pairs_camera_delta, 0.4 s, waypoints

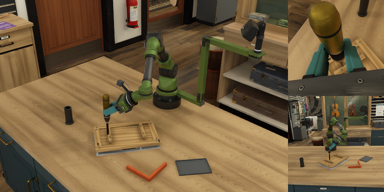R -169 66 1583, -81 38 44, 22 -50 84, 31. Camera 1051, 0 -87 -50

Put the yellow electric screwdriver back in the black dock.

position x=-10 y=-7 z=+6 rotation rx=+0.1 ry=-0.6 rz=-0.6 grip=-10
